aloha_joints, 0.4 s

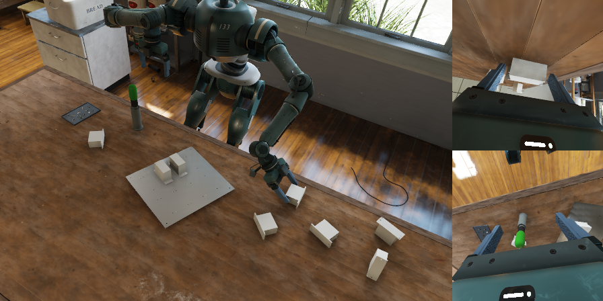R joints 98 31 -75 105 -77 106 -103, 406 -97 273, 0 0 -100, 0 100 0, 110. L joints 81 56 -109 68 -128 80 -61, 492 593 27, -4 71 -71, -100 -5 0, 88. Torso joints 332. Base. Camera 1442 800 1091, -65 -34 -68, -51 86 5
[1.406, 0.983, -1.909, 1.180, -2.239, 1.402, -1.071, 0.80, 1.719, 0.542, -1.313, 1.839, -1.352, 1.855, -1.796, 1.00, 0.332, 0.000, 0.000, 0.000]

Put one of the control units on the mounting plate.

[1.406, 0.984, -1.909, 1.181, -2.241, 1.401, -1.069, 0.44, 1.719, 0.542, -1.314, 1.839, -1.352, 1.855, -1.796, 1.00, 0.332, 0.000, 0.000, 0.000]
